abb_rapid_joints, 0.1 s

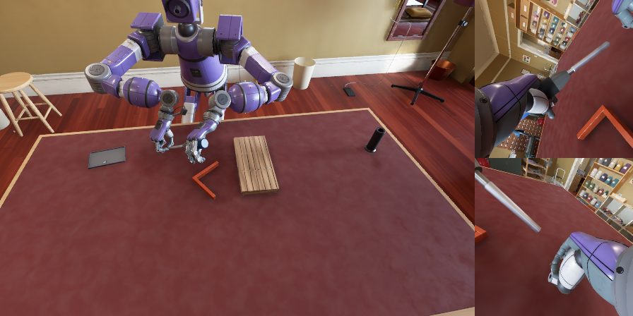R joints 114 26 -100 115 44 -95 132, 501 -35 39, 7 18 -98, 80 -59 -5, 0, tips 18 41 105, 19 54 107, 7 45 62, -11 43 56. L joints 96 51 -68 112 32 -52 17, 630 148 143, 54 18 -82, -66 69 -29, 0, tips 19 -68 114, 22 -74 125, 5 -42 121, -13 -61 121. Torso joints 334. Base. Camera 1212 335 789, -68 -6 -73, -11 99 2
T_ROB_R: MoveAbsJ [113.6,25.8,-100.2,114.9,43.9,-95.4,132.5], vmax, fine, tool0;
T_ROB_R: g_MoveTo 0.0;
T_ROB_R: Set_thumb [17.9,41.3,104.7];
T_ROB_R: Set_index [19.0,54.2,106.5];
T_ROB_R: Set_middle [6.6,45.0,62.4];
T_ROB_R: Set_ring [-10.7,42.7,56.1];
T_ROB_L: MoveAbsJ [96.5,51.4,-67.5,112.0,31.8,-51.6,17.3], vmax, fine, tool0;
T_ROB_L: g_MoveTo 0.0;
T_ROB_L: Set_thumb [19.0,-68.1,114.4];
T_ROB_L: Set_index [21.8,-73.7,124.7];
T_ROB_L: Set_middle [5.0,-41.9,121.0];
T_ROB_L: Set_ring [-12.6,-61.3,121.3];
Set_torso [333.8];
Set_base [0.0,0.0,0.0];

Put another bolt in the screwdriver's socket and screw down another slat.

T_ROB_R: MoveAbsJ [113.2,31.0,-100.1,118.4,38.3,-87.1,132.8], vmax, fine, tool0;
T_ROB_R: Set_thumb [18.3,45.1,102.6];
T_ROB_R: Set_index [19.7,49.8,104.0];
T_ROB_R: Set_middle [6.5,45.1,63.2];
T_ROB_R: Set_ring [-10.8,42.7,56.0];
T_ROB_L: MoveAbsJ [96.4,51.4,-67.6,111.9,31.9,-51.5,17.4], vmax, fine, tool0;
T_ROB_L: Set_thumb [21.6,-88.2,99.2];
T_ROB_L: Set_index [20.9,-63.2,122.9];
T_ROB_L: Set_middle [5.0,-36.2,118.0];
Set_torso [335.3];
Set_base [0.0,0.1,0.0];
